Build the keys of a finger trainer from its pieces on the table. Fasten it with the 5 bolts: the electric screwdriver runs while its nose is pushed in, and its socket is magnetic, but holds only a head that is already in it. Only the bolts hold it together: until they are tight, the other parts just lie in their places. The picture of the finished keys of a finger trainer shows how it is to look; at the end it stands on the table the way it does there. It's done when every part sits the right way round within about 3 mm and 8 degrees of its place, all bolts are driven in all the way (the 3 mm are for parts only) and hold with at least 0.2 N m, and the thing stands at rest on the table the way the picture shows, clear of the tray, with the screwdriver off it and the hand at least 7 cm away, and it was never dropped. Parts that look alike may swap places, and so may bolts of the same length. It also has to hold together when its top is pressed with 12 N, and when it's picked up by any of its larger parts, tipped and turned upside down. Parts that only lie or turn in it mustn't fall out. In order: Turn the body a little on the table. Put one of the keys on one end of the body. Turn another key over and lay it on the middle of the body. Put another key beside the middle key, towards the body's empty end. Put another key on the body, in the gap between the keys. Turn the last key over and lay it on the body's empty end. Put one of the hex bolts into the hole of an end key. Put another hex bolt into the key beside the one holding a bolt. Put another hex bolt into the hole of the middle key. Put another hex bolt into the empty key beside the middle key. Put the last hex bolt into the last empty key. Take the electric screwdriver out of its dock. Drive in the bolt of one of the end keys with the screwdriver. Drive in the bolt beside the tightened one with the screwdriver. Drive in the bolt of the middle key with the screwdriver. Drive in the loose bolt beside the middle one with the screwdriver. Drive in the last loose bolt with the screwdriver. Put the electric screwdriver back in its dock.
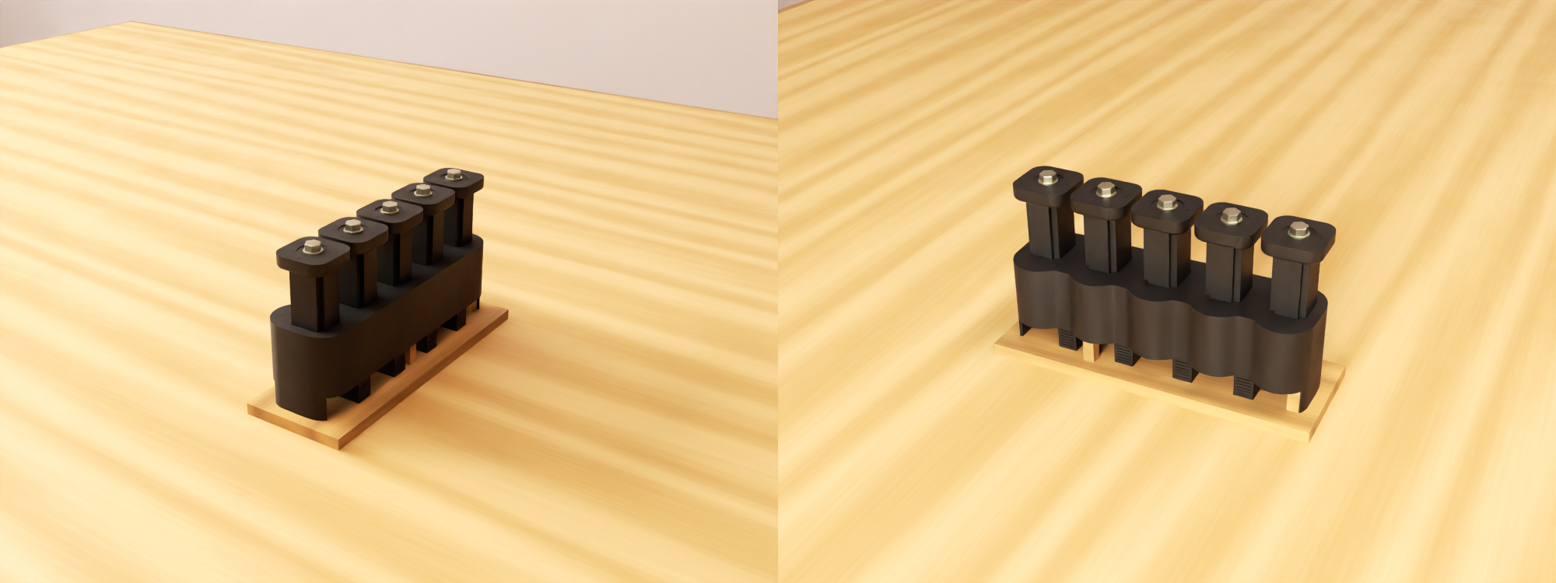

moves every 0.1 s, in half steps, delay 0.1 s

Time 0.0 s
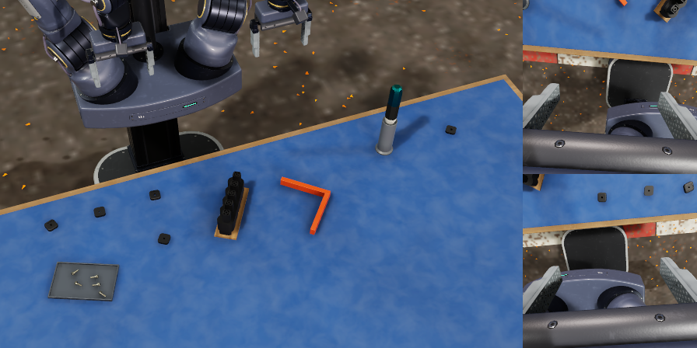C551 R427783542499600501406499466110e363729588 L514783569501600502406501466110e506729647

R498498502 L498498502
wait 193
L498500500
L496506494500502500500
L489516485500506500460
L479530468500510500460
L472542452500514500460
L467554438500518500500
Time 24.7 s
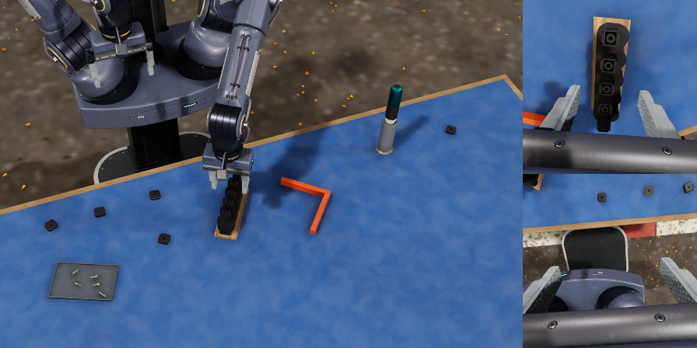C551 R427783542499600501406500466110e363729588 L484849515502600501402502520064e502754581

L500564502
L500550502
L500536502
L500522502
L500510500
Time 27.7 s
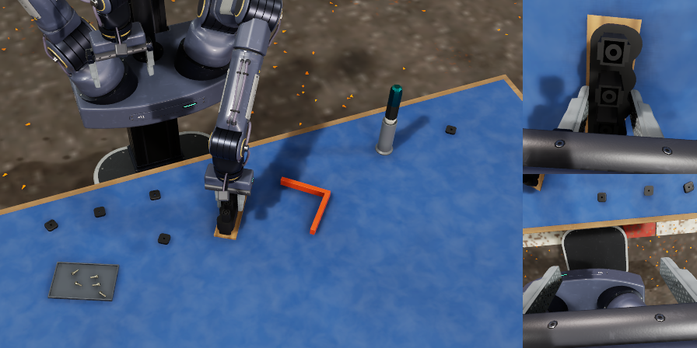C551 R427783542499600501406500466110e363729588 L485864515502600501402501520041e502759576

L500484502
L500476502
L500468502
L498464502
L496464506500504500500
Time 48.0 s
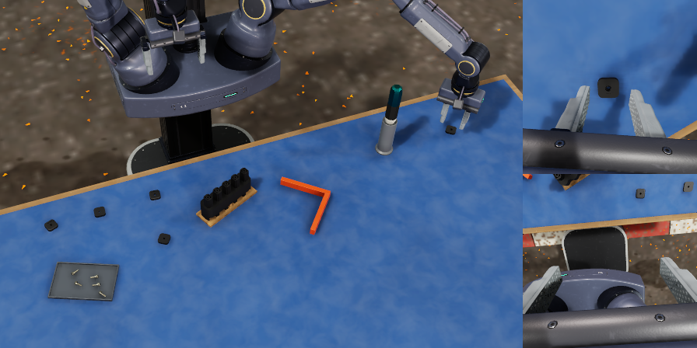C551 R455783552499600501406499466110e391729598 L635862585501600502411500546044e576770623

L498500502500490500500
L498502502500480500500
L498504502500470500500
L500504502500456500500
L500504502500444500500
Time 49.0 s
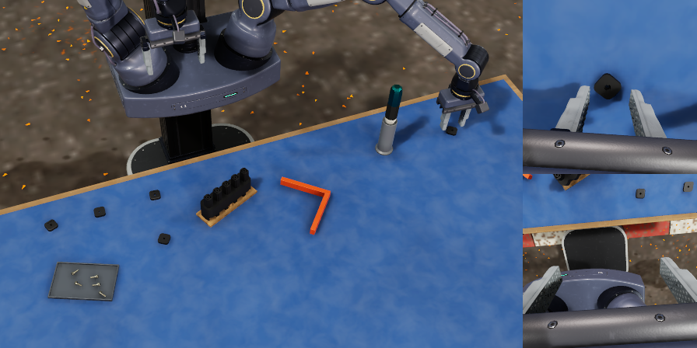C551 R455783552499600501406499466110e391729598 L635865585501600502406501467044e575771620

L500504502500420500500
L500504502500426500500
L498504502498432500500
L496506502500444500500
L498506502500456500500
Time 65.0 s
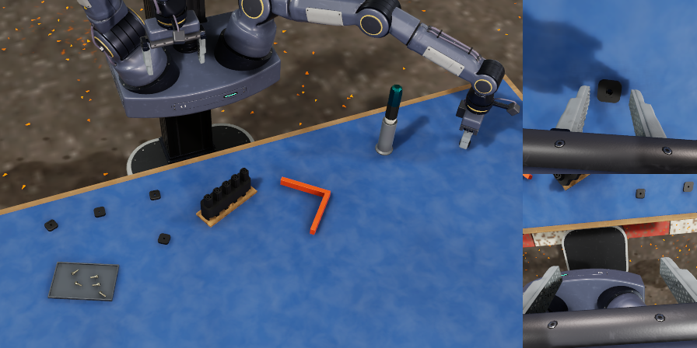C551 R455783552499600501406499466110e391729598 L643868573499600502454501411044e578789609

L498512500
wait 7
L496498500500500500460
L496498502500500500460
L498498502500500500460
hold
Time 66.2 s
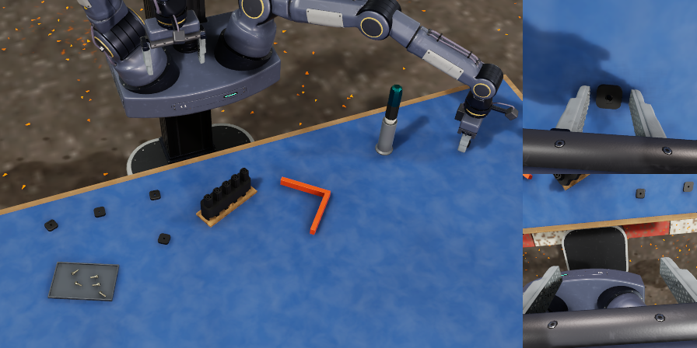C551 R455783552499600501406499466110e391729598 L643870573499600501453501412037e578790609

L498498500500500500470
hold
hold
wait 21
R492500501 L498494502
R482498495 L498484502
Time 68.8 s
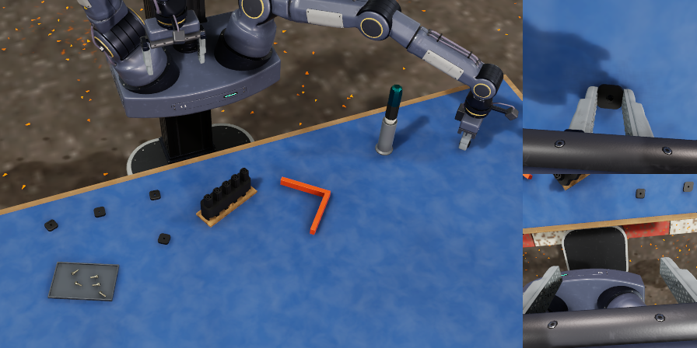C551 R454783552499600501406499466110e391729599 L643870573499600502453501412027e578790609

R461498487 L492466505500502498500
R434498477 L477446514500504498500
R415500471 L458434525500508498500
R413500471 L439432537500512500500
R426500476 L423438544502518500500
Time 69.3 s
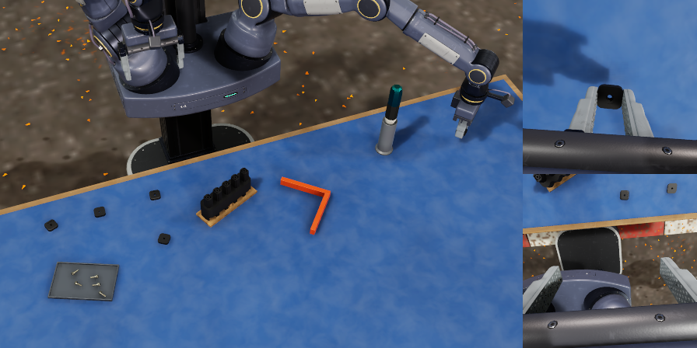C551 R441783547499600501406500466110e387729603 L638859576500600501449501414027e574777612

R449498484 L416446551502522500500
R469498490 L412450555502526498500
L412456555500528498500
R496500500 L410458553500528500500
R498500502 L408458550502528500500
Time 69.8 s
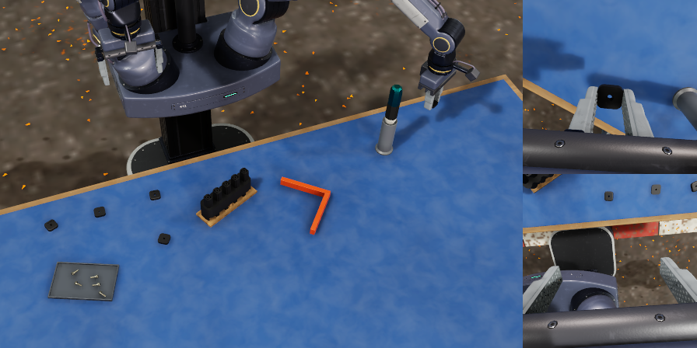C551 R431783544499600502406500466110e384730606 L616846590503600501432502427027e560749624

L407460544502528500500
L400466534502528498500
L394470525502528498500
L393474513502526500500
L392478501502526500500
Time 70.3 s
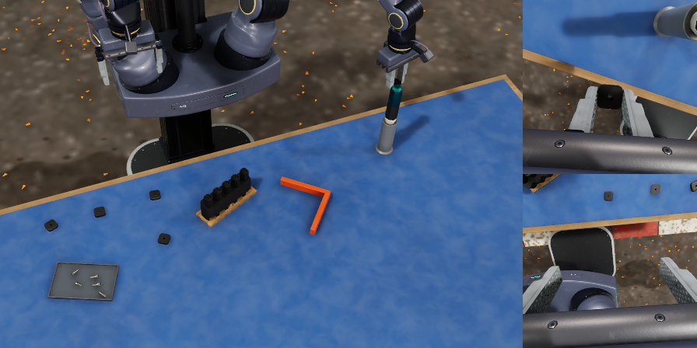C551 R431783544499600502406500466110e384730606 L591837598505600501416505446027e545734642

L391484489502528500500
L390490479502528498500
L391494471502528498500
L393496465502528498500
L397498462502528500500
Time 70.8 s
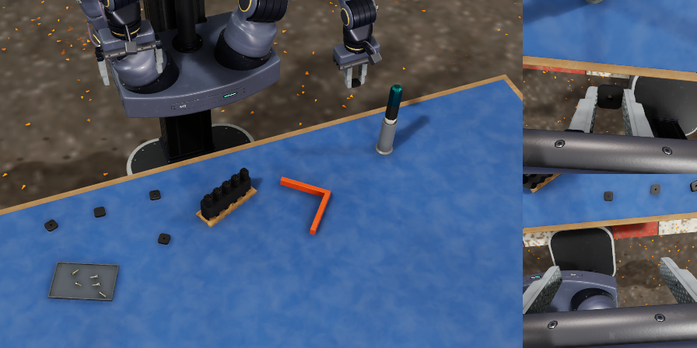C551 R431783544499600502406500466110e384730606 L563835594507600501405507469027e537730652

L399498462502526500500
L397500464502526500500
L397500464502528498500
L395500462502528498500
L397500462502528500500
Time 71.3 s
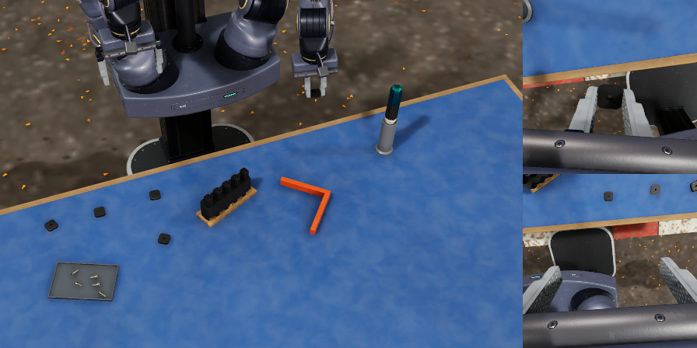C551 R431783544499600501406500466110e384730606 L537835584510600501401510494027e536730648

L397500464502528500500
L397498464502526500500
L399498462502526498500
L400498456502528498500
L401500448502528500500
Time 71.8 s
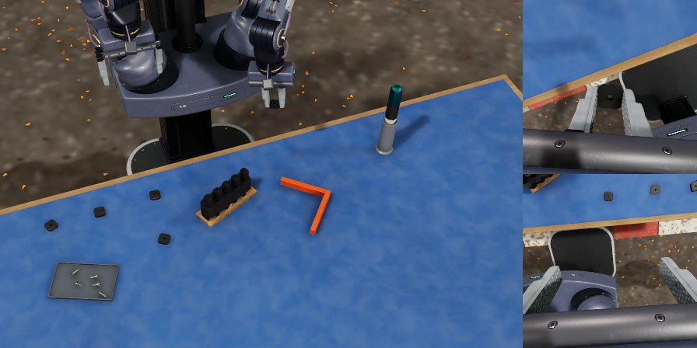C551 R431783544499600501406500466110e384730606 L510835573512599501402512518027e532730633

L411500439502526500500
L418500430502528498500
L428498424502528498500
L435500413502528498500
L446500408502526500500
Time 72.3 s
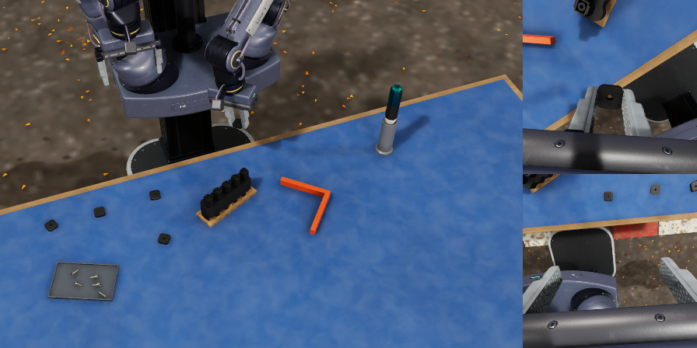C551 R431783544499600501406500466110e384730606 L488835555514599501410512542027e521735612

L452500402502528498500
L460500401502528498500
L464502399502528498500
L466508398502526498500
L466518398502522498500
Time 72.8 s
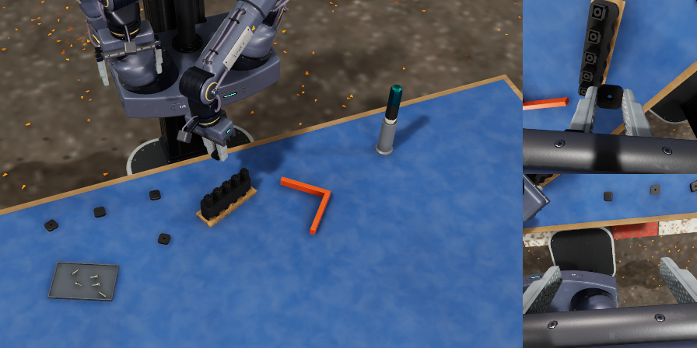C551 R431783544499600501406500466110e384730607 L476836527516599500425512565027e508752588

L469530410502518498500
L479540438500512500500
L489540463498508500500
L499530484
L502520496
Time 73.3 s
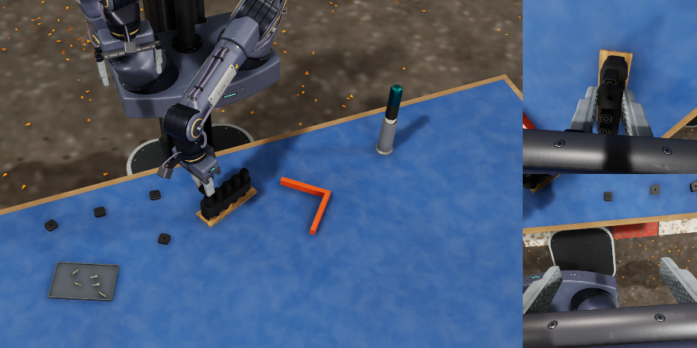C551 R431783544499600501406500466110e384730607 L470845511517599500432511572027e500767577

hold
hold
hold
hold
hold
L500498502
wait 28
L502502504
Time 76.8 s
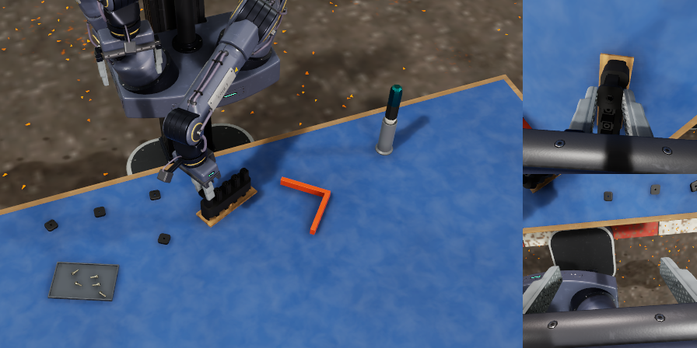C551 R431783544499600502406500466110e384730607 L470846511517599500432512572027e500767577

L502508504
L502510504
L502510504
L502510504
L502510504
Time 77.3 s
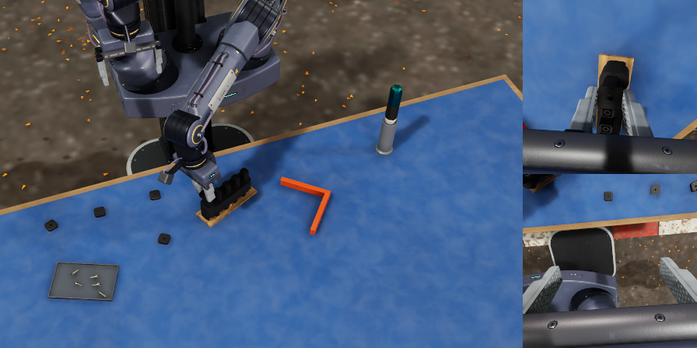C551 R431783544499600502406500466110e384730607 L471849512517599500432512572027e500768577

L500508502
L500506502
L500504502
L502504504
L502504504
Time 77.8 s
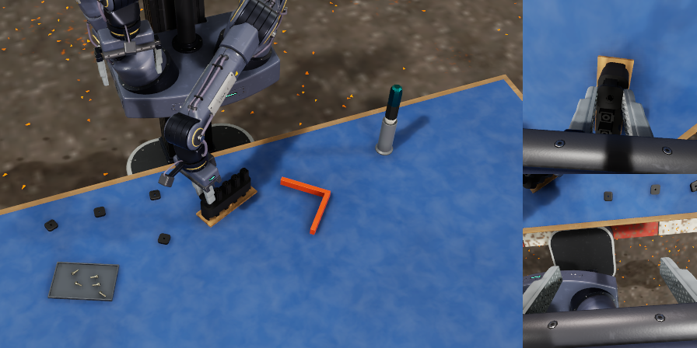C551 R431783544499600502406500466110e384730607 L471850512517599500432512572027e500768576

L502498502
hold
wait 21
L502498504
L504498506
hold
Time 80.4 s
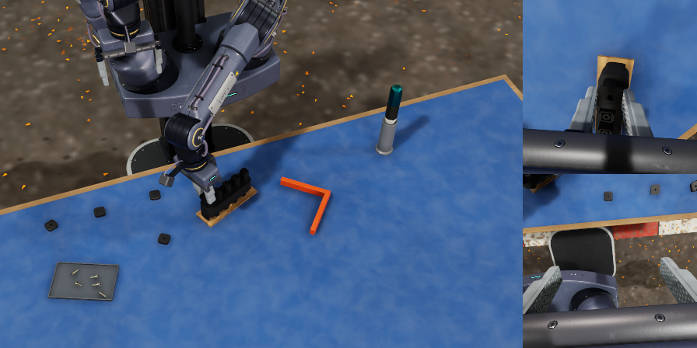C551 R431783544499600502406500466110e384730607 L471850512517599500432512572027e500768576

L506498504
L508500501
L508500501502500502500
L506500502501500508500
L504502504501500514500
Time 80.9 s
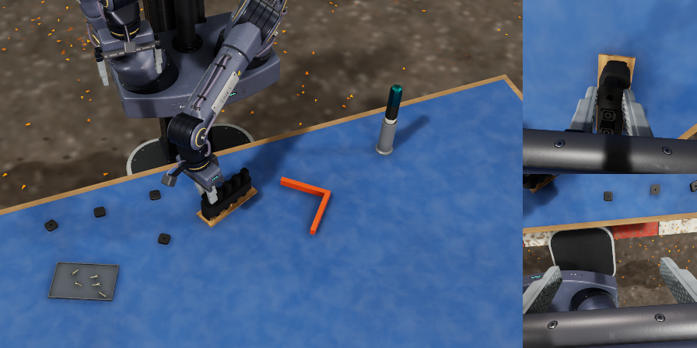C551 R431783544499600502406500466110e384730607 L472850512515599500432510572027e501768576

L504502502499500518500
L502502502501500518500
L502502504501500512500
L500502504
hold
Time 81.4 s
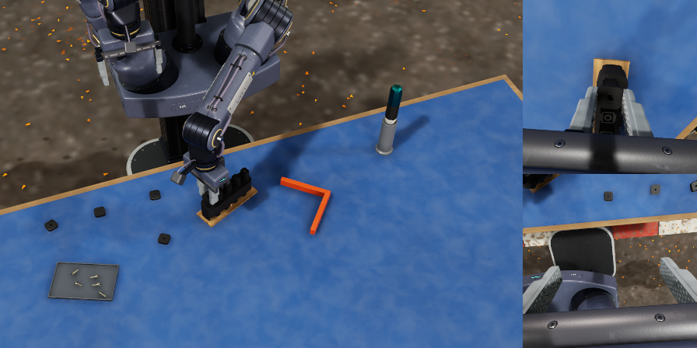C551 R431783544499600502406500466110e384730607 L472851512502600500431501572027e508767577

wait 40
L500502504500500500515
L500502504500500500511
hold
hold
hold
hold
R500500502 L500496502
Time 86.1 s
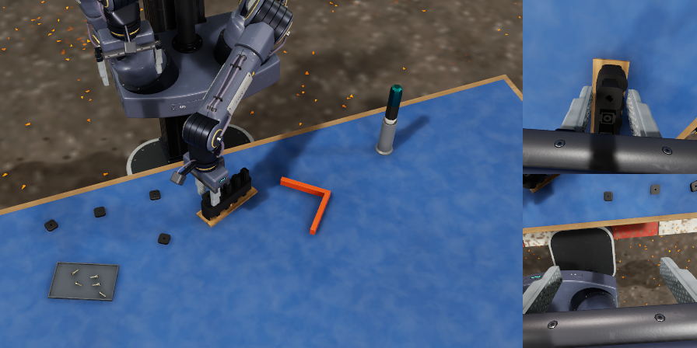C551 R431783544499600502406500466110e384730607 L472851512502600501431501572038e508767577

R502510500500502500500 L500488502
R502524498500504500460 L504476504
R505548494500506500460 L523462510
R505570488500510500460 L544454519
R509594483500514500500 L570460526
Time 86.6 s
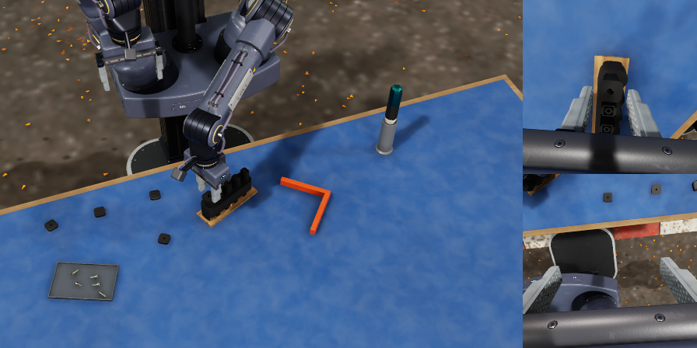C551 R431788543499600502405500468109e385730606 L473847513502600501431501572038e509765578

R509606481498516500460 L585474533
R509608481498516500464 L579488532
R508610479498516500500 L564494527
R508614477500516500500 L546498518
R506612479500516498500 L527498512
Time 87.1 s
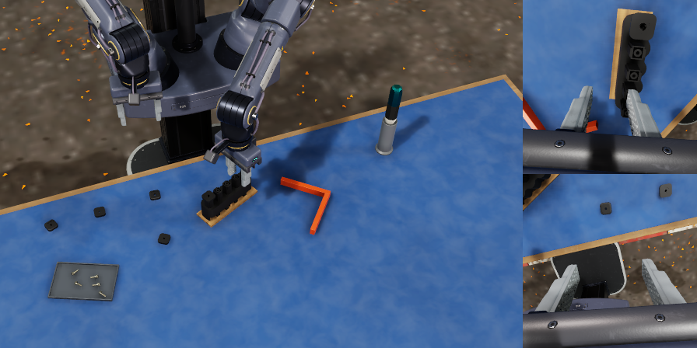C551 R433815537499600502402499481065e389730597 L492841520502600500431501572038e522756586

R506614479498516498500 L513498507
R508612479498516500500
R511608481498514500500
R509610483498512500500
R505594488498508500500
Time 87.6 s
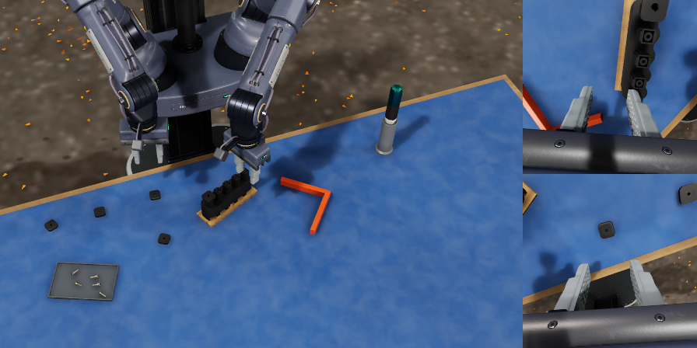C551 R435845532499600502400499495044e399734579 L495841521502600501431501572038e525755588

R503572492
R502546498500502498500
R500528500
R500512500
hold
